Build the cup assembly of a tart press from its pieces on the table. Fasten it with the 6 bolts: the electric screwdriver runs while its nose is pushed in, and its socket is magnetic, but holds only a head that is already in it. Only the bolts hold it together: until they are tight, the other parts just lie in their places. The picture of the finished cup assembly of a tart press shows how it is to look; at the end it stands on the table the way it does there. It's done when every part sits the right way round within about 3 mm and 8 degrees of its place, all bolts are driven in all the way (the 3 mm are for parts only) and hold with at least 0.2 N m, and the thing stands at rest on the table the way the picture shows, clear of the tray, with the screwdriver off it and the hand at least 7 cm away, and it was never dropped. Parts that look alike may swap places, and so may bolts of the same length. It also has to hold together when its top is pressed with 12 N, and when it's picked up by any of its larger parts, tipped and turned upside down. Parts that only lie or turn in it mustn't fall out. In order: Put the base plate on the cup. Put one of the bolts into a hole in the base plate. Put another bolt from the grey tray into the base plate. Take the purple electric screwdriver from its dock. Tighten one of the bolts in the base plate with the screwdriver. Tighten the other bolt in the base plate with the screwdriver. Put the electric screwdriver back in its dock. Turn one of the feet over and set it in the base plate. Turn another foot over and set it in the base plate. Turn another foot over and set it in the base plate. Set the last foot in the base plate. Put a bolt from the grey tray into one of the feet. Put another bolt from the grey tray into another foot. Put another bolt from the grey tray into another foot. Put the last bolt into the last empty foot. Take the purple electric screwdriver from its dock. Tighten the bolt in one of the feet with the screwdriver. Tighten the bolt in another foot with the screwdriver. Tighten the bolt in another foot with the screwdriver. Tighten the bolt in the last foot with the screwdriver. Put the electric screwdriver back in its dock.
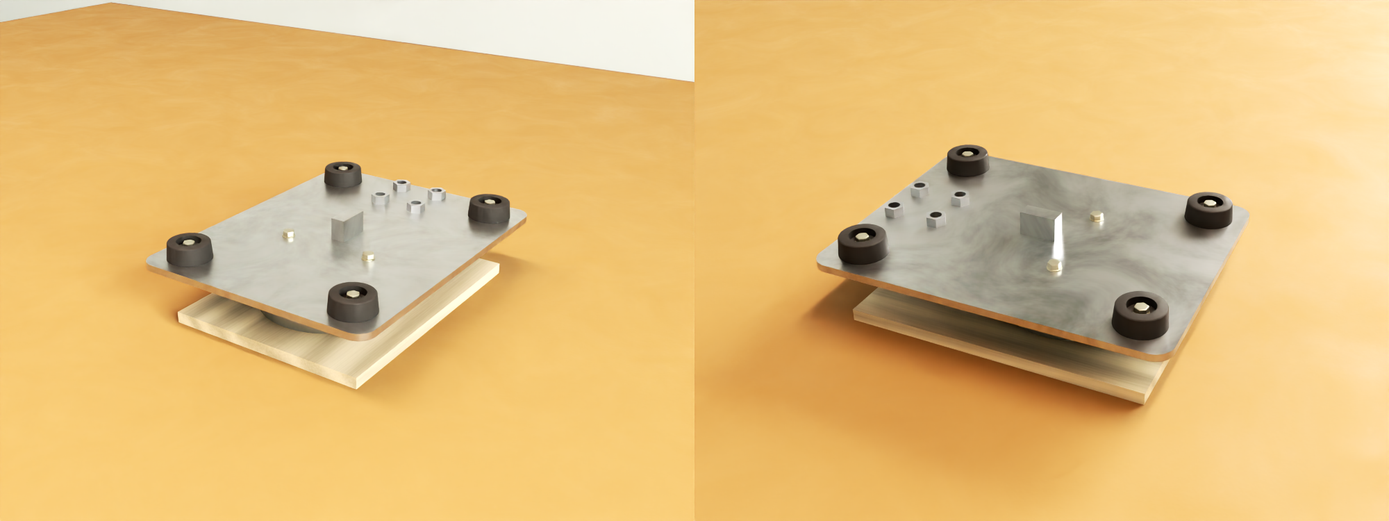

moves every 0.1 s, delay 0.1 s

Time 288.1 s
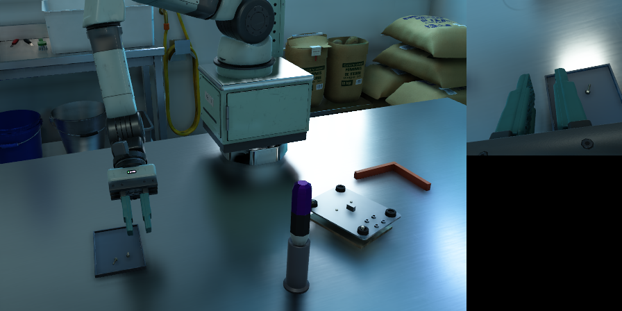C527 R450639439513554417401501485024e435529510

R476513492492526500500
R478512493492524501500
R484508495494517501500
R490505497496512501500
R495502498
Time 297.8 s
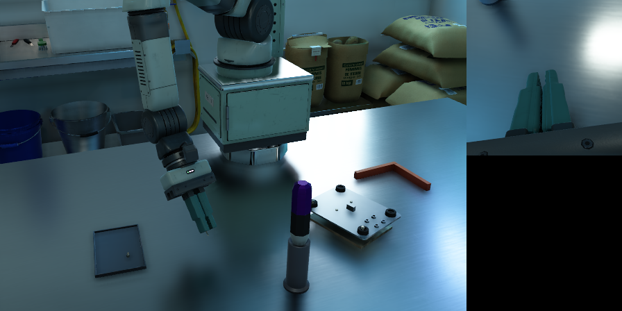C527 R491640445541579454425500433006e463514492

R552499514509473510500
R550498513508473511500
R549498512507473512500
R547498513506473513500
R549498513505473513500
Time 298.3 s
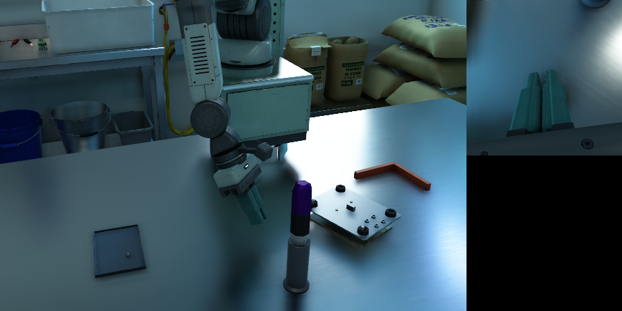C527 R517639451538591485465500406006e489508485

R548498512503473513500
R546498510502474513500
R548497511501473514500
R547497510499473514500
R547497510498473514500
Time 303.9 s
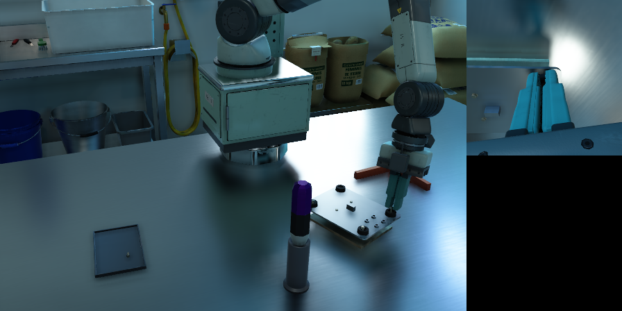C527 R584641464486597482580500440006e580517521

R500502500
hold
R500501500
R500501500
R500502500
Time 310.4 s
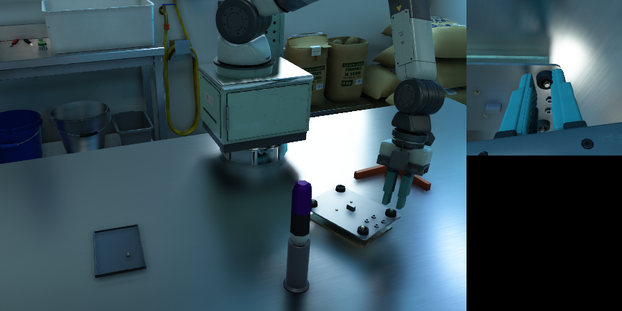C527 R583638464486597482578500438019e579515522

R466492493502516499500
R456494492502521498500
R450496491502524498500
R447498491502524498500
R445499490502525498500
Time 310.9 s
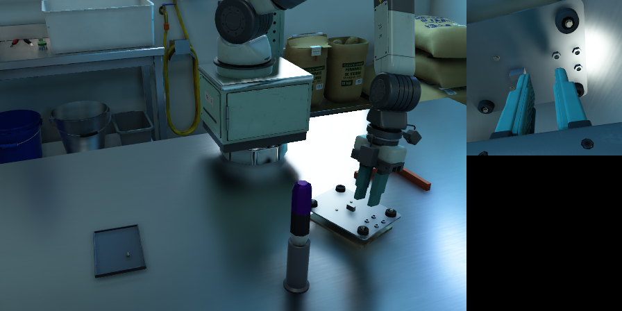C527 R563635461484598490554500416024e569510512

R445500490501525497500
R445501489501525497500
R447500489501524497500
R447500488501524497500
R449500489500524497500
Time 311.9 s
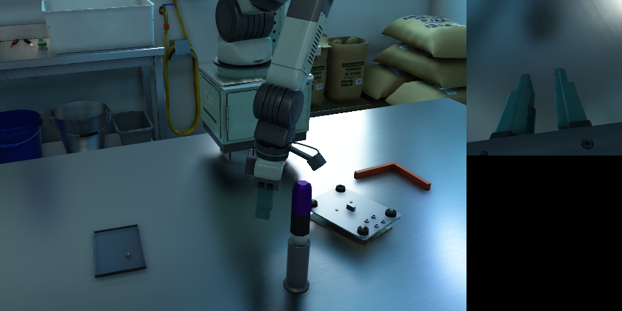C527 R508635451493600502470500405024e536509487

R448500488499524498500
R446500488498524498500
R447502488498524498500
R448504488498524498500
R448506488498525498500
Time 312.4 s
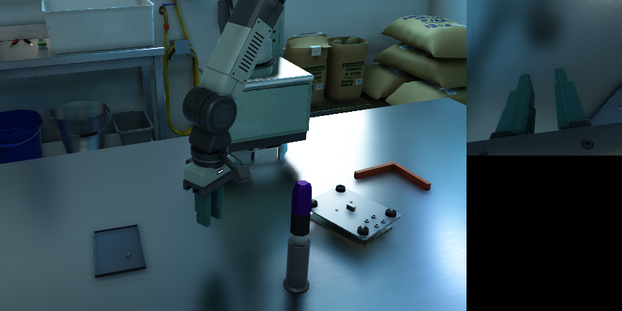C527 R481636445498600502433500426024e519515479

R447509489498525498500
R449513489497525498500
R451516489497525499500
R457518490497522499500
R465518492497519499500
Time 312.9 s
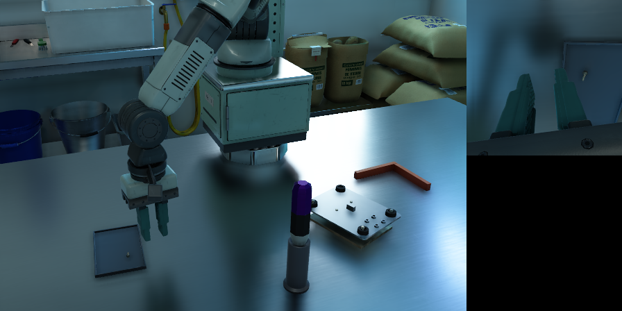C527 R455642439501600498407500462024e501527473

R476515495498513500500
R486511497499508500500
R494505499
R498501500
hold
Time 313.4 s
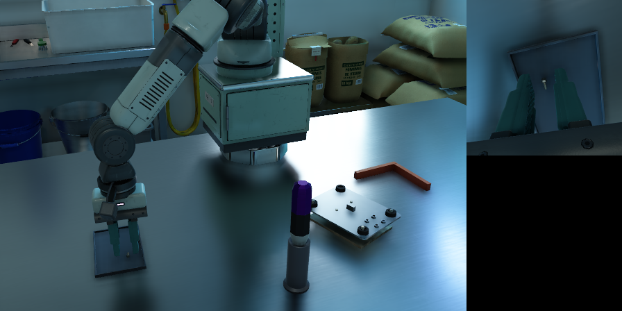C527 R446647438501600496402501479024e496533472

hold
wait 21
R500501499500501500487
R501505497
R503509496500502500500
R503511497500502500500
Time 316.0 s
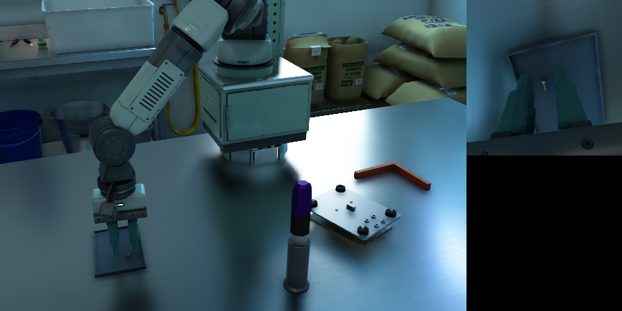C527 R446649437501600496402500479014e496535472

R501510498
R500506499
hold
hold
hold
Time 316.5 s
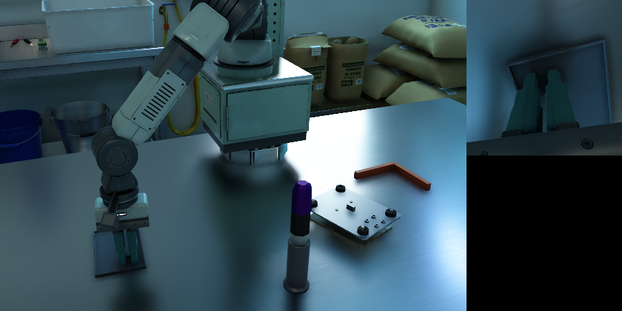C527 R447652436501600496402500481011e496537471

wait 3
R499501500
R499502500
R500503501
R500502501500500500489
hold
hold
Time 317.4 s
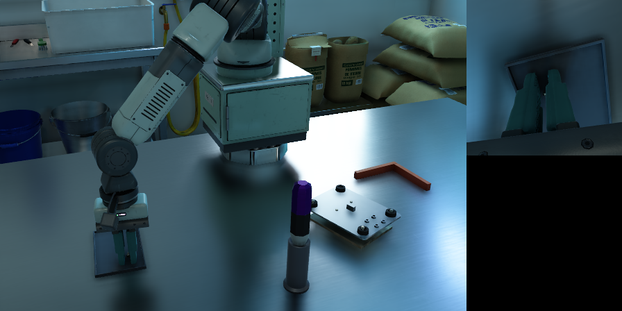C527 R446652436501600496402500481007e495537471

hold
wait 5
Re493496502
hold
hold
hold
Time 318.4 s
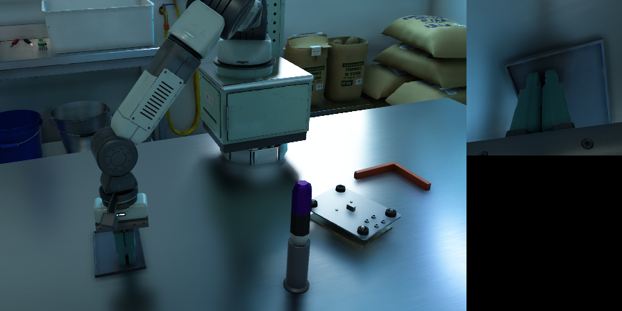C527 R446652436501600496402500481006e494536471

hold
R501501500
R501497501
R502494501499500500500
R504491502498499500500
R510488504496496499500
R520484509493492498500
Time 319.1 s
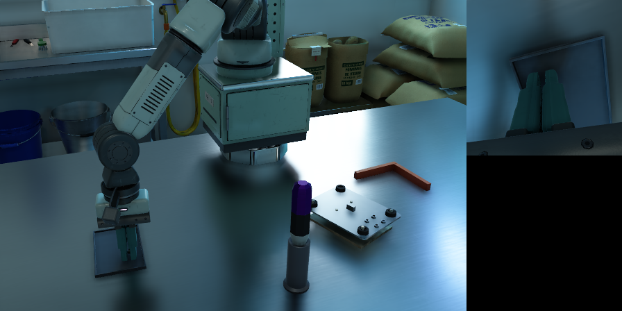C527 R449649437502600493402500479006e494531473

R529483514489489496500
R540486519486487495500
R544489522485487494500
R545492522487486494500e456471530
R542494521488487493500e473485519
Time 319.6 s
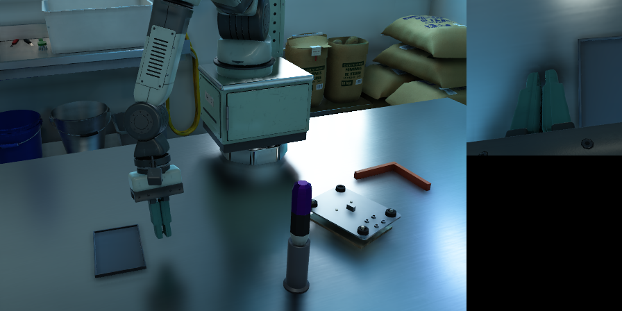C527 R468642446513595472409500458006e479510486

R544496521488486492500
R548495523487485492500
R552495525486484491500
R552495526486484489500
R552495527487485488500
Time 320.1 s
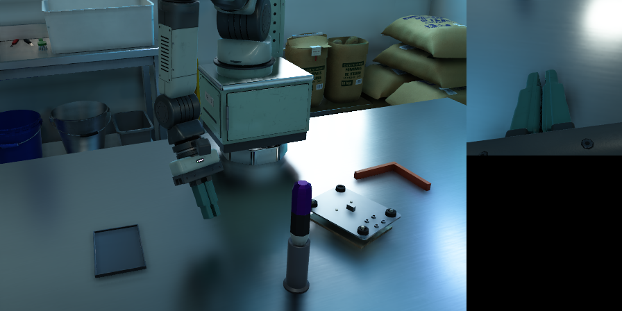C527 R493639458535583457423500436006e480509487

R554495528488485488500
R554495528489484487500
R553495528489484486500
R552494528490484486500
R552494529491484485500e494531488
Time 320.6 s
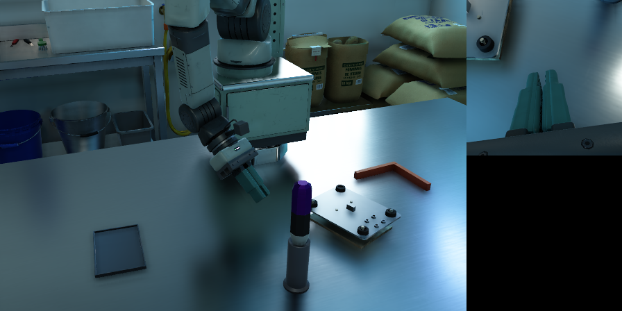C527 R521637472564563456443500418006e479520481

R552495530492484485500
R552495530492485484500
R552495531493485484500
R551494531494485484500
R548494530495485485500
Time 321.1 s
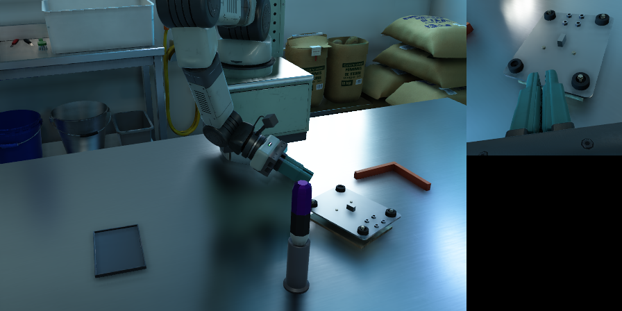C527 R548634487588537469467500406006e480538474

R545494529497485485500
R536495523498489488500
R526496516499492491500
R515498510499495495500
hold
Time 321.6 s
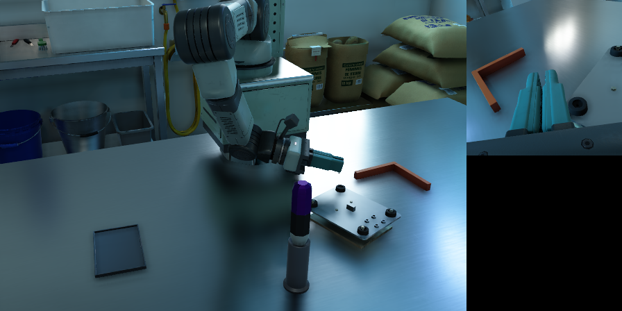C527 R564632497597518485485500401006e487550470

hold
hold
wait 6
R500501496
R499503490
R497505483
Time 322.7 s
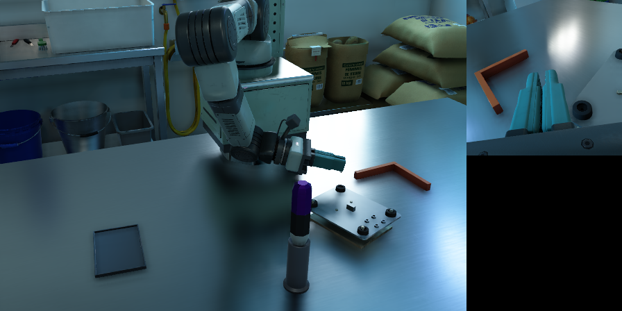C527 R564632496597518485485500401006e487550470

R496507478
R496508481
R498509488
R499508495
R500504498
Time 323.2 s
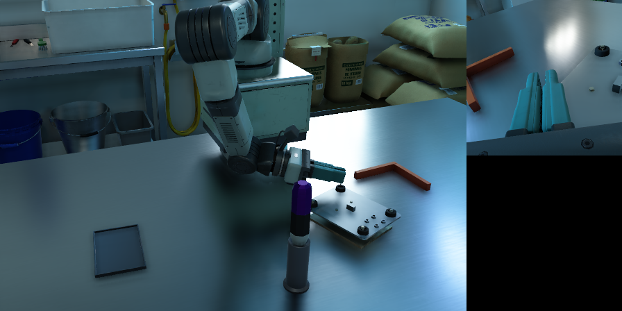C527 R563636488597518485485500401006e487551470

hold
hold
hold
Re496501501
hold
hold
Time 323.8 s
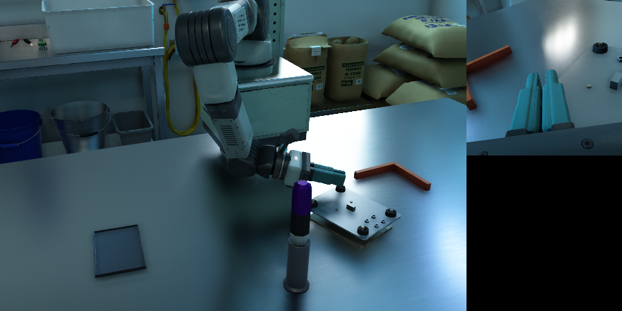C527 R563636488597518485485500401006e486551471

R500501500
R500502500
hold
R500501501
R500501500
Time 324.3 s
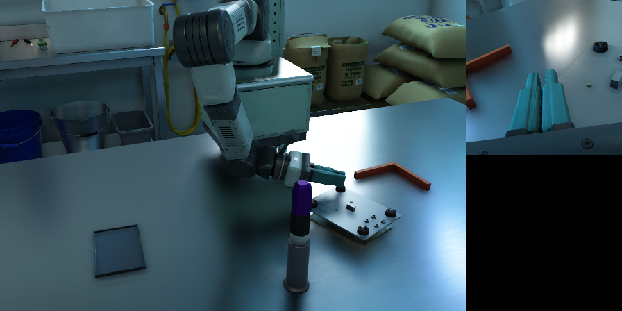C527 R563637488597518485485500401006e486552470

R500502500
hold
hold
R500501500
hold
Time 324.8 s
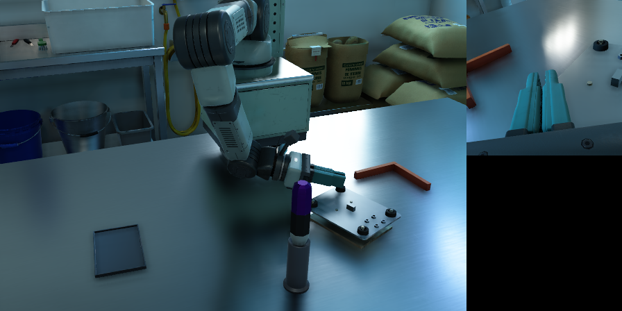C527 R563637488597518485485500401006e486552470

R500501500
hold
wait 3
Re492502502
hold
hold
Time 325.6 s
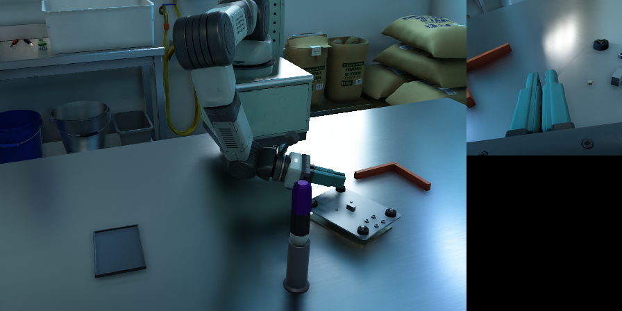C527 R563638488597518485485500401006e484553471

R500500500
hold
hold
R499500499
hold
R500500500500500500514
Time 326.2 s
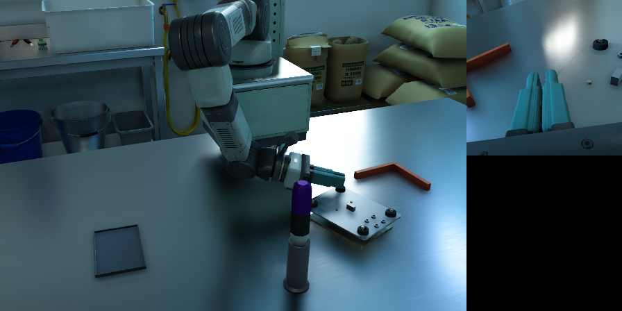C527 R563638488597518485485500401006e484553471

R500500500500500500513
hold
hold
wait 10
Re495502501
hold
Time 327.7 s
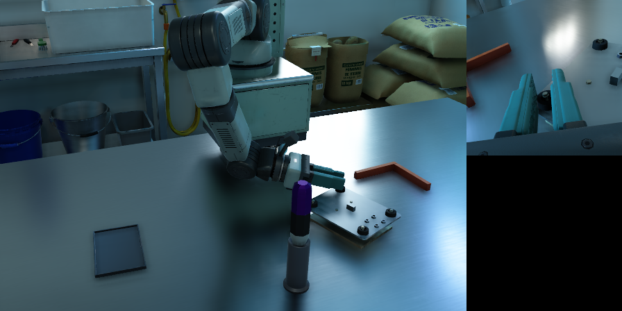C527 R563638488597518485485500401019e483553471

R500500500
hold
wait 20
R500497500
R500493500
R499490498500500501500
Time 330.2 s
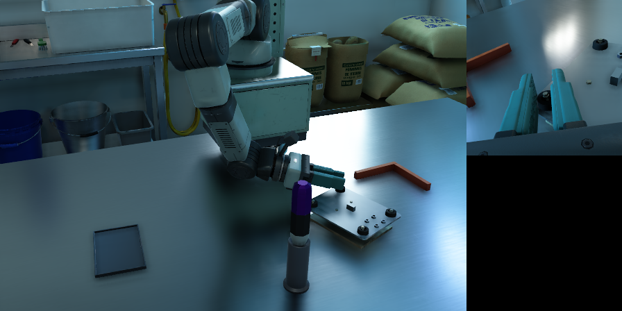C527 R563637488597518485485500401019e483552471

R498489496500499504540
R496487489501496508540
R493483481501493513540
R490478474501490518531
R487474468501488522500
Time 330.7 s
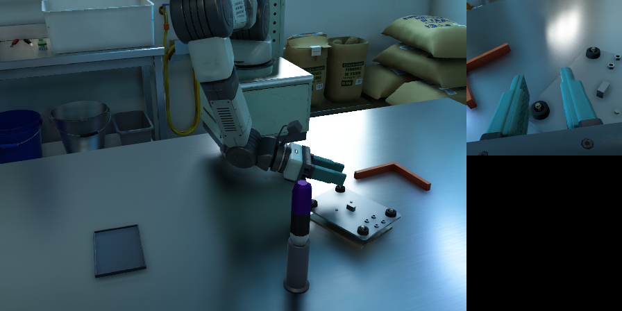C527 R560630482595532492492500400050e489528475

R485474465500487524500
R483474462498487525500
R482477461497488525500
R481477458496488525500
R481478458495488524500
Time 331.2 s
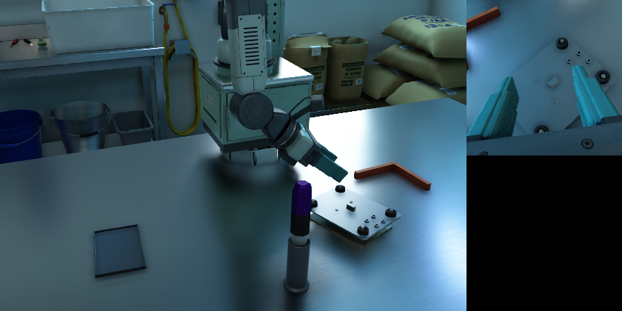C527 R552617464572568510515499401060e508499489

R480478458494487524500
R480478456493487525500
R480478456493487524500
R480478455491487524500
R480480456490488523500
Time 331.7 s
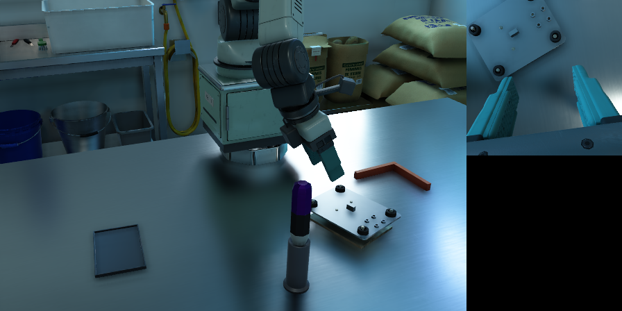C527 R541605442535593513537500407060e524495494

R482481458490488521500
R483483462491489518500
R487488472493492513500
R491492480494495509500
R496497491
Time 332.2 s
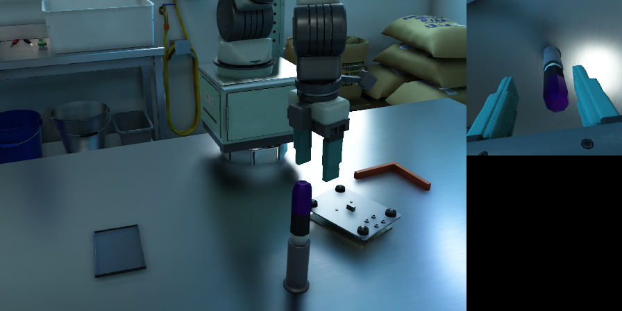C527 R533596423503600502553500415060e532499494

R498499497499499502500
hold
hold
hold
hold
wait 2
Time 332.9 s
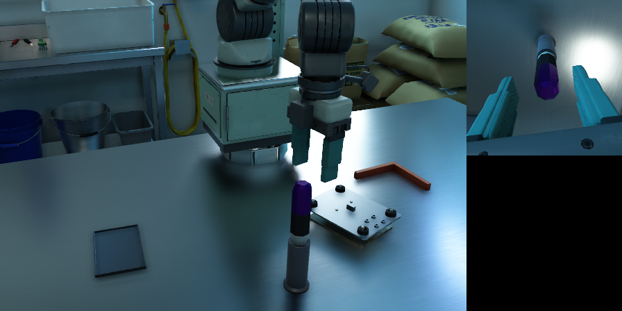C527 R532595422500600500554500416060e533499494

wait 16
R499502499
R494507496
R490515493500499500500
R488525492
R491530493500499500500
R495525496
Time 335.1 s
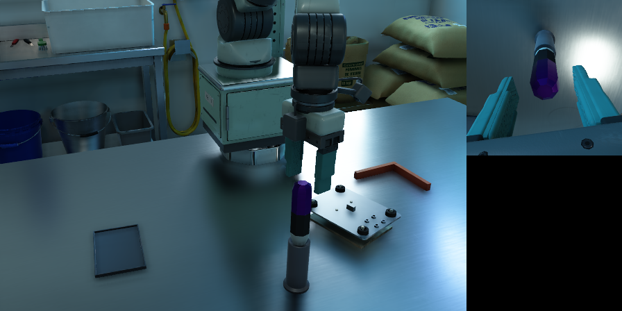C527 R528603419500600500555500416060e531504489

R498518499
R500515500
R500514500
R500514500
R500513501
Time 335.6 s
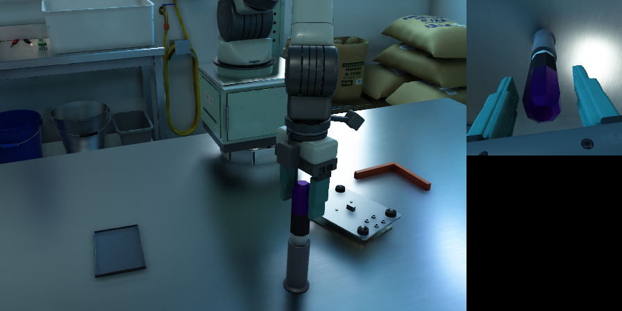C527 R527612418500600500555500417060e531509486

R500512501
R500510500
R500506499
R500502500500500500460
R500500500500500500460
